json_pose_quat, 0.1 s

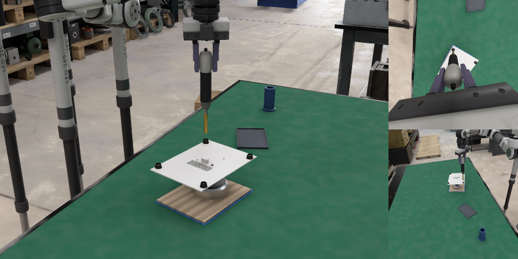R 610 -152 311, 0 -1 -100, 86 50 0, 35. Base. Camera 1153 -1236 670, -43 81 -40, 88 47 -1
{"arm": {"position": [0.610, -0.152, 0.311], "rotation": [0.003, 0.499, 0.867, -0.002], "gripper": 0.035}, "base": [0.000, 0.000, 0.000]}

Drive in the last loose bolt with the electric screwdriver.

{"arm": {"position": [0.608, -0.150, 0.299], "gripper": 0.000}}
